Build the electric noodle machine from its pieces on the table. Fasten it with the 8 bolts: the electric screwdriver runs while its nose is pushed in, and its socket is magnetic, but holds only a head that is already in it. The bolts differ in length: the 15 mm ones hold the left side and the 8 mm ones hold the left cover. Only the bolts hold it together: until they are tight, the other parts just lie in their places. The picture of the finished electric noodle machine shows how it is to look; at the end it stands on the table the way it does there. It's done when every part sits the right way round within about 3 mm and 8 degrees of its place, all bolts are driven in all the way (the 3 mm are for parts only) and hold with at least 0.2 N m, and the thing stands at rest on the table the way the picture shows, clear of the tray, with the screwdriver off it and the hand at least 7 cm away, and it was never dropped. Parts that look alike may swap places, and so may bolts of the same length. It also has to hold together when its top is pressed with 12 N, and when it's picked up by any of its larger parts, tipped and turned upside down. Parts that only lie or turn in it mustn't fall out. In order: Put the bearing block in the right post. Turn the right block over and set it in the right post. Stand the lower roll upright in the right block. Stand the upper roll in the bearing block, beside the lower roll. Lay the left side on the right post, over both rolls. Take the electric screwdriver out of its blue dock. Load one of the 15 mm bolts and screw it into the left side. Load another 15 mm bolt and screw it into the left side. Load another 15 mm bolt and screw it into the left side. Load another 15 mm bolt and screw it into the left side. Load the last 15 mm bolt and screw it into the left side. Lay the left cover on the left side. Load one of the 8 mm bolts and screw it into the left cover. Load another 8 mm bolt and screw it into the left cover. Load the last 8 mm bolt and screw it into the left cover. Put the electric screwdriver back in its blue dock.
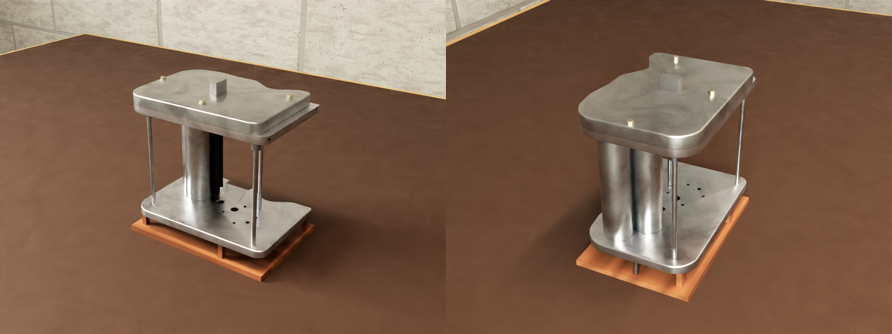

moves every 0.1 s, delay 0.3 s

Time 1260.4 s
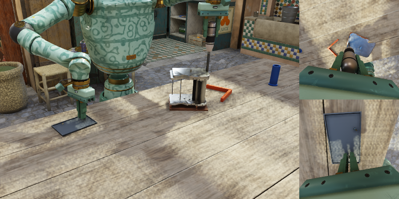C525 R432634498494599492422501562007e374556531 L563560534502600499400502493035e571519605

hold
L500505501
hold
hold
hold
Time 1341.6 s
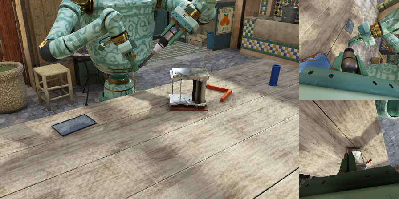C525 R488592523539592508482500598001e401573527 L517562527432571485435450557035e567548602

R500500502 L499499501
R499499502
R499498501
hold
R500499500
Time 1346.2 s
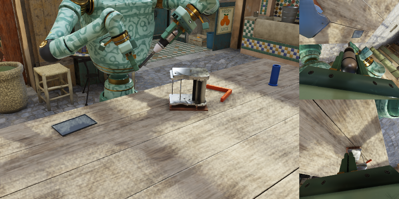C525 R488592523539592508481500598001e401573527 L516562527432572487447440441035e571538604

R500501500500500501514
R500501501500500501512
R499499501 L501498501
R495495500499500500500 L504495502500500499500
R490492498499500501500 L508491504499501497500
R480490493499500506500e490486494 L515490509497506489500
R471489489498500510500 L522490514495512481500
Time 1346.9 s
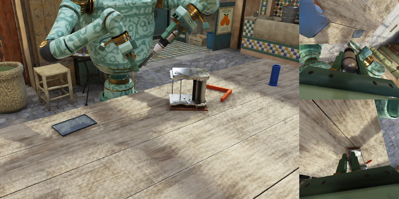C525 R487591523538592507481500598013e401573527 L518561527433573488446440441035e571537604

R470490488498500511500 L525489517494516476500
R475491490498500510500 L527490519494518474500
R483493493498500507500 L528490520496519473500
R489496496499500505500 L529490520498519473500
R492497498500500503500 L525491518500518477500
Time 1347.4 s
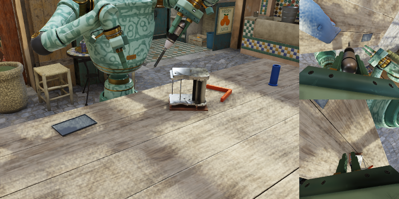C525 R475587518525597505481500598013e395563523 L528557534458591492418459460035e573526606

R494497498500500502500 L521493514501515481500
L516496511502512485500
R499499500 L513499508502509489500
L507502506501506493500
L503504503
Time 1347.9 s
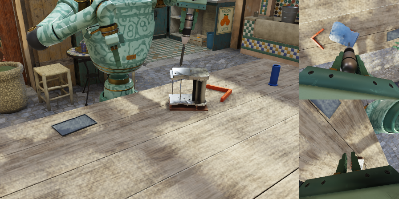C525 R471585516519598504482500598013e393559522 L541554542495600498401495488035e573516608

L501504502500501499500
L500503501
L500502501
hold
hold
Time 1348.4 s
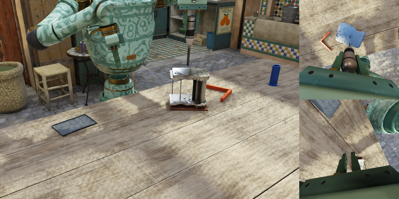C525 R471585516519598504482500598013e393559522 L543556543501600499400501493035e573516608

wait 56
L500499501
L501500501
L501501501
L500502501
L500502500
L500501500
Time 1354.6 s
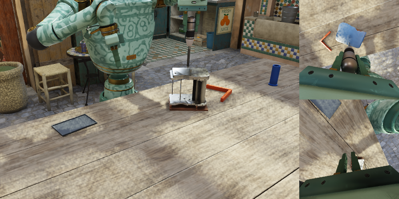C525 R471585516519598504482500598013e393559522 L544557543501600499400501493035e573517609

L500501500
L499502501
L499502501
L500498501
hold
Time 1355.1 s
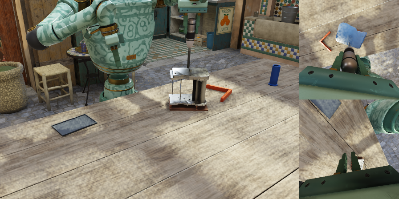C525 R471585516519598504482500598013e393559522 L544559543501600499400501493035e574518608

L500499500
hold
hold
hold
hold
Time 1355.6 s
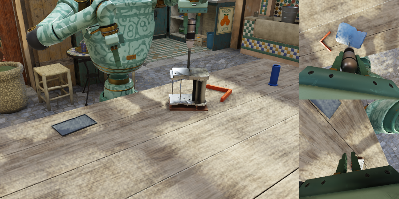C525 R471585516519598504482500598013e393559522 L544559543501600499400501493035e574518608

hold
hold
hold
L499499501
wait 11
L500499501
L500501501
L499504501
L499506500
hold
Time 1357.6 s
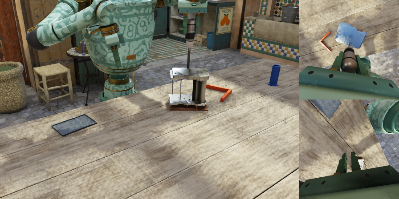C525 R471585517519598504482500598013e393559522 L544559543501600499400501493035e574518609

L500503500501500500500
hold
hold
hold
Le500494502
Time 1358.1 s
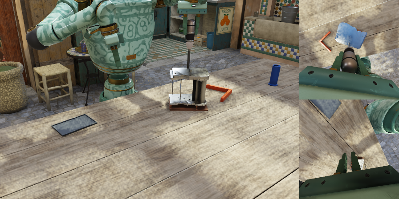C525 R471585517519598504482500598013e393559522 L543559543501600499400501493035e573519608

L500504501
hold
hold
L500504500
hold
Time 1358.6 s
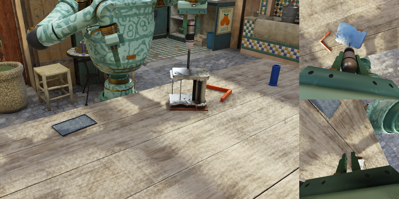C525 R471585517519598504482500598013e393559522 L543560543501600499400501493035e574517609

L500504501
L500504501500500500500
hold
hold
hold
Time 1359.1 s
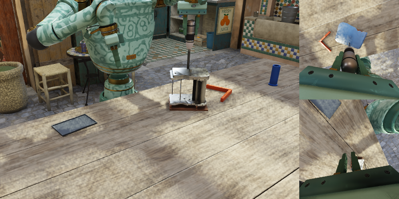C525 R471585517519598504482500598013e393559522 L543560543502600499400502493035e574517609

L500504501
hold
hold
L500504500
hold
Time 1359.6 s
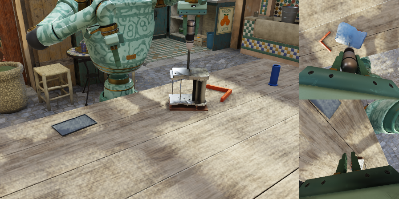C525 R471585517519598504482500598013e393559522 L543560543502600499400501493035e574517609

hold
L500504501
hold
hold
hold
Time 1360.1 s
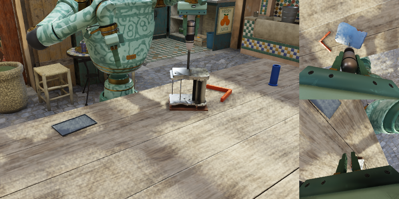C525 R471585517519598504482500598013e393559522 L543560543502600499400502493035e574517609

L500504501
hold
hold
L500504500
hold
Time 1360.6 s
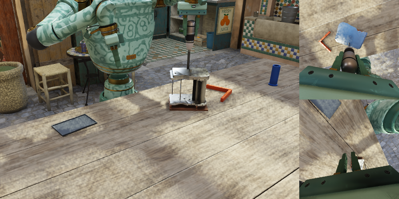C525 R471585517519598504482500598013e393559522 L543560543501600499400501493035e574517609

hold
hold
hold
hold
hold
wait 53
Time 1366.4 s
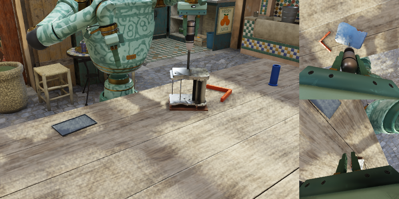C525 R471585517519598504482500598013e393559522 L543560543502600499400501493035e574517609

hold
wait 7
L500503501
L500497501
L502491501
L507488502500498500500
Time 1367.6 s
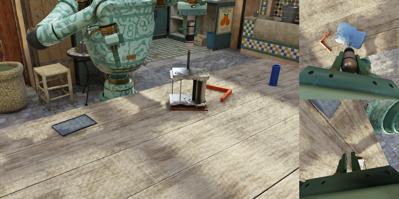C525 R471585517519598504482500598013e393559522 L543560543502600499400502493035e574517609

L517483504500496499500
L529486506500493499500
L540490507500490500500
L548493507500488500500
L551494508500488500500
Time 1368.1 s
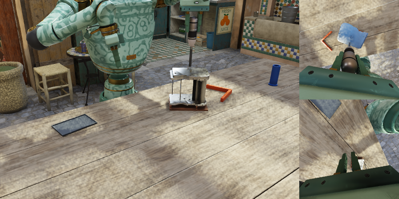C525 R471585517519598504482500598013e393559522 L550555545502600500401502488035e575513612

L551497509500488499500
L551500509500488499500
L550503508500488499500
L545504507500489499500
L533504506500492499500
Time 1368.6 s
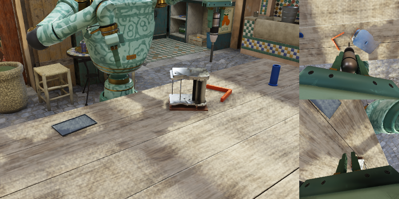C525 R471585517519598504482500598013e393559522 L575553548502600500405502468035e580514619

L521503504500495500500
L511501503500496500500
L507500502
L504500501500499499500
L503500501
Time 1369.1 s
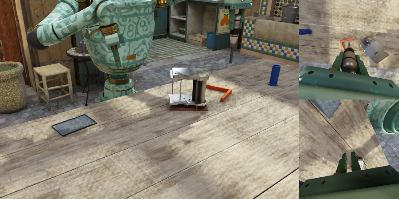C525 R471585517519598504482500598013e393559522 L593556550501600501411502454035e582516621

L501499501500499500500
hold
hold
hold
hold
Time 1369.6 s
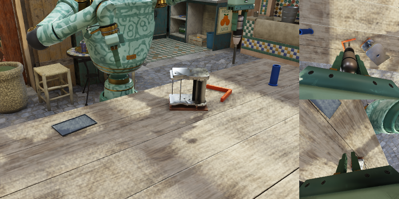C525 R471585516519598504482500598013e393559522 L595556551502600501412502452035e582516621

B500503500
B500510500
B500520501
B500530501
B500539501
B500547501
B500553502
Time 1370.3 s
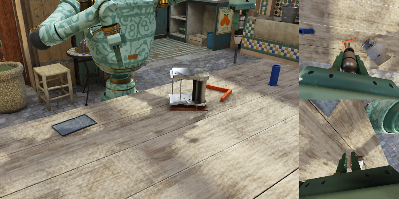C525 R477585521520598504481500598013e400559527 L601556555502600501413502452035e589516625

B500557502
B500560502
B500562502
B500561502
B500559502
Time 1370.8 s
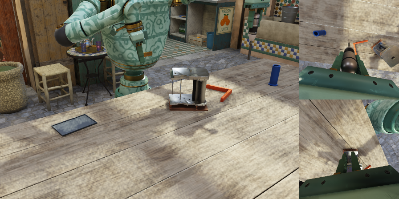C525 R499585535519598504481500598013e424559542 L623556570502600501413502451035e612516642

B500554502
B500548501
B500540501
B500532501
B500522501
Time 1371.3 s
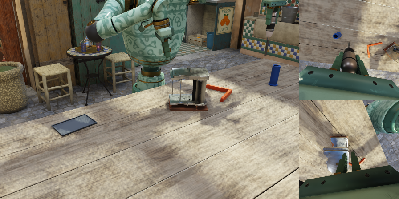C525 R525585553519598504480500598013e449559559 L649556589502600501413502450035e637516660

B500511501
hold
hold
hold
hold
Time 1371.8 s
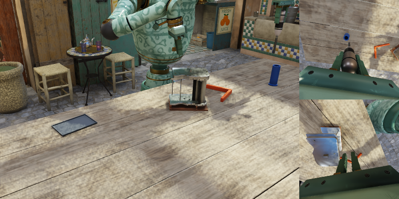C525 R536585560519598504480500598013e458559564 L660556596502600501413502450035e645516666

hold
hold
hold
hold
hold
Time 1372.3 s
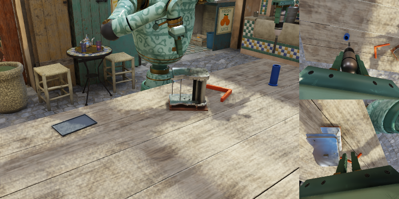C525 R536585560519598504480500598013e458559564 L659556596502600501413502450035e645516666

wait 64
L502501501500499500500
L507505501500498500500
L512511501500497500500
L515516501499496500500
L513518502499496500500
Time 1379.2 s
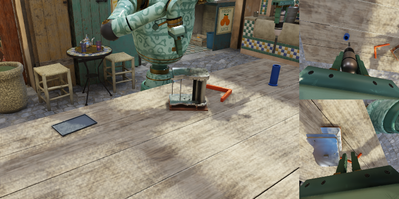C525 R536585560519598504480500598013e458559564 L661557596502600501414502449035e645517666

L509517501
L503513501500499499500
L500508500
L499506501
L499504500
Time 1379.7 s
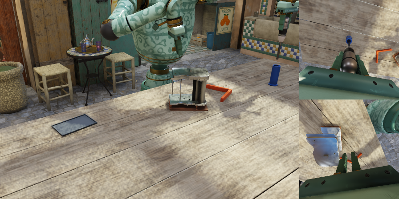C525 R536585560519598504480500598013e458559564 L666566596501600500417501445035e646522666

L500502500
hold
hold
hold
hold
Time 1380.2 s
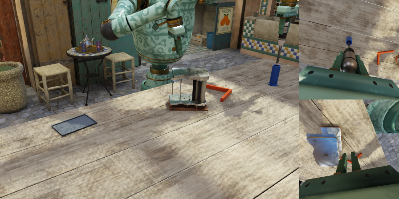C525 R536585560519598504480500598013e458559564 L666569596502600501417502444035e646524666

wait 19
L499499501
L499502501
L499504501
L499506500
L499507500
L500509501
L500510501
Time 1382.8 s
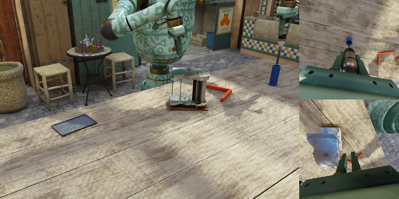C525 R536585560519598504480500598013e458559564 L666572596502600501417502445035e646525666

L500511501
L500513501
L500517501
L499522501
L499526502
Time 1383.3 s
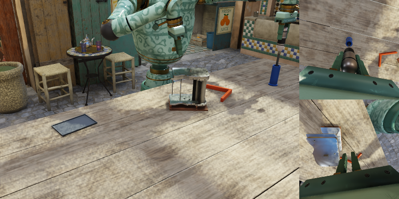C525 R536585560519598504480500598013e458559564 L666577596502600501417502445035e647528666

L499526501
L499524500
L499520500
L499514500
L500508500
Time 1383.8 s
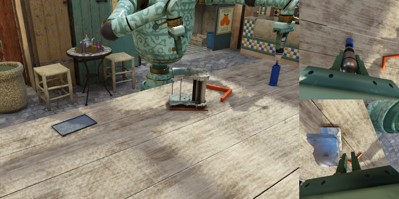C525 R536585560519598504480500598013e458559564 L666591596502600501417502445035e647536667

L500505500
L499503501
hold
L499499501
hold
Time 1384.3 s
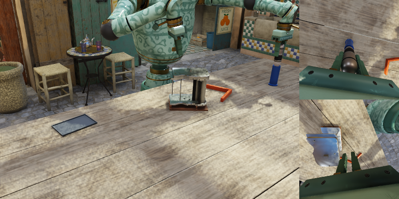C525 R536585560519598504480500598013e458559564 L666598596502600501417502444035e647539666

hold
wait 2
L499499501500500501527
R499495501 L499500501
R499489501
R500478501 L500495501
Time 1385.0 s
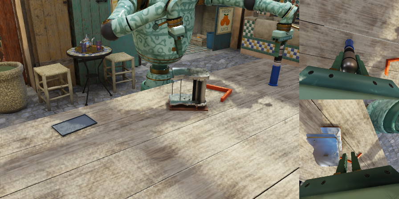C525 R536585560519598504480500598013e458559564 L666598596502600500417502445040e647539667

R500467500 L500487500
R499465500 L501475500
R499471501 L501465501
R499479502 L500461501
R500486501 L499463500
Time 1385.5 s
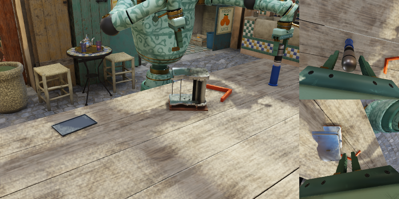C525 R535571560519598504480500598013e459550561 L667591596502600500417502444062e647536666

R500491500 L499471500
R499493500 L500481501
L500488501
R500498501 L500492501
L500495501
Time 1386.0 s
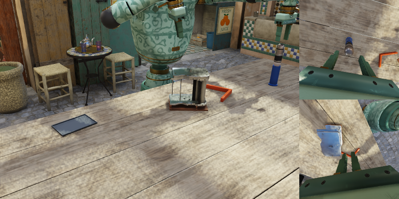C525 R535566560519598504480500598013e459545560 L667576596502600500417502445062e647528666

hold
hold
hold
hold
hold
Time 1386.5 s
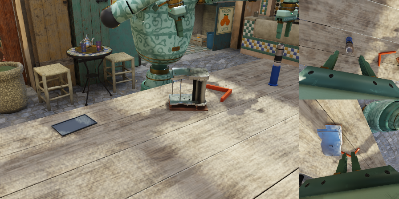C525 R535565560519598504480500598013e460544560 L667574596502600500417502444062e647527666

hold
hold
hold
hold
hold
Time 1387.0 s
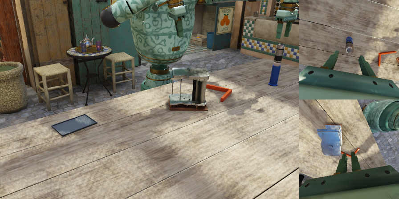C525 R535565560519598504480500598013e460544560 L667574596502600500417502444062e647527666

done
